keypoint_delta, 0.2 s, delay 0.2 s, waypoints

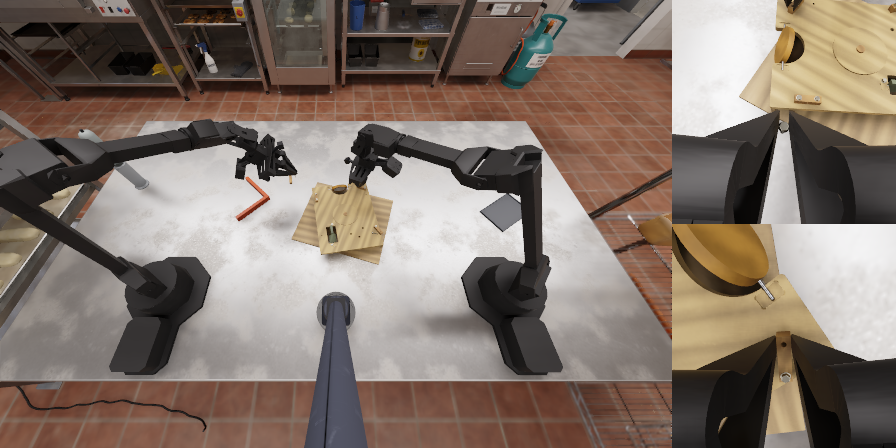R 82 598 504, -1 100 0, 40 0 92, 9. L -131 514 481, 64 77 9, 15 -2 -99, 6. Head 0 60. Camera 1412, 0 87 50, 100 0 0

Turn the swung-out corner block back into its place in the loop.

R499500498506500507495500493 L501501501498500504500500492 E499500
